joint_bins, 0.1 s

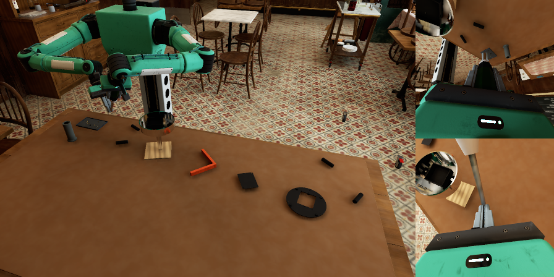R joints 78 20 -88 111 -127 61 -138, 541 111 221, 37 51 -78, 82 -58 1, 2. L joints 86 44 -78 84 124 -94 84, 600 195 336, -35 -50 -79, 68 -72 16, 33. Torso joints 660. Base. Camera 1480 878 864, -78 -24 -59, -29 96 0

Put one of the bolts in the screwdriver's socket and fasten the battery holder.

128 128 128 128 128 128 128 0 128 128 128 128 128 128 128 0 128 128 128 128
